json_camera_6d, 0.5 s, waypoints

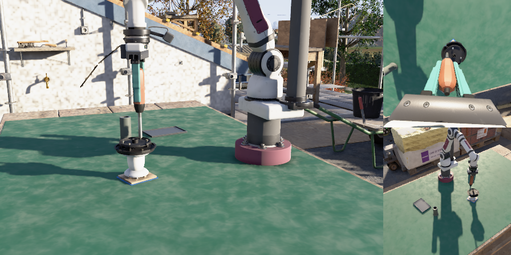R -138 -83 1060, 0 97 25, -13 24 -96, 29. Camera 391, -1 -97 -24
{"arm": {"position": [-0.138, -0.083, 1.060], "rotation": [0.991, 0.033, -0.131, -0.135, 0.244, -0.960], "gripper": 0.029}}

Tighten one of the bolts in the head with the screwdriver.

{"arm": {"position": [-0.139, -0.084, 1.062], "rotation": [0.991, 0.026, -0.133, -0.135, 0.221, -0.966], "gripper": 0.000}}
